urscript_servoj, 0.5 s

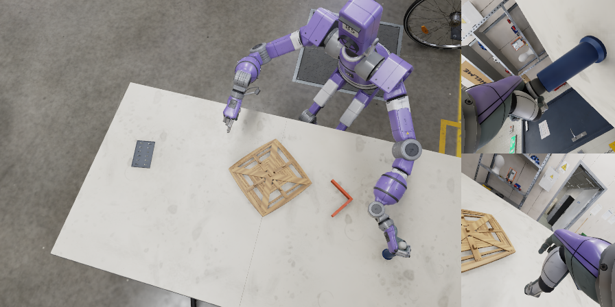R joints 75 41 -25 99 49 -68 8, 640 -219 163, 24 9 -97, 91 33 26, 49, tips 15 3 124, 15 90 125, 6 44 74, -10 40 66. L joints 81 56 -58 52 -22 -65 17, 539 728 144, -33 94 0, -94 -33 0, 0, tips 34 -61 105, 20 -36 71, 5 -36 72, -9 -34 68. Torso joints 353. Base. Camera 1186 392 1689, -26 -31 -92, -71 71 -3
servoj([1.3044, 0.7119, -0.4351, 1.7234, 0.8533, -1.1953, 0.1409]) # right
rq_move(125) # right
set_thumb([0.015, 0.003, 0.124]) # right
set_index([0.015, 0.090, 0.125]) # right
set_middle([0.006, 0.044, 0.074]) # right
set_ring([-0.010, 0.040, 0.066]) # right
servoj([1.4208, 0.9853, -1.0139, 0.9011, -0.3917, -1.1268, 0.3006]) # left
rq_move(255) # left
set_thumb([0.034, -0.061, 0.105]) # left
set_index([0.020, -0.036, 0.071]) # left
set_middle([0.005, -0.036, 0.072]) # left
set_ring([-0.009, -0.034, 0.068]) # left
set_torso([0.353])
set_base([0.000, 0.000, 0.0000])

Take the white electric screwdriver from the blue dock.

servoj([1.3031, 0.7134, -0.4339, 1.7249, 0.8544, -1.1948, 0.1410]) # right
rq_move(126) # right
set_middle([0.006, 0.043, 0.074]) # right
servoj([1.4245, 1.0422, -0.9931, 1.0116, -0.3556, -1.1642, 0.2360]) # left
set_thumb([0.034, -0.063, 0.103]) # left
set_index([0.020, -0.047, 0.058]) # left
set_middle([0.006, -0.042, 0.058]) # left
set_ring([-0.010, -0.039, 0.054]) # left
set_base([0.000, 0.000, -0.0001])
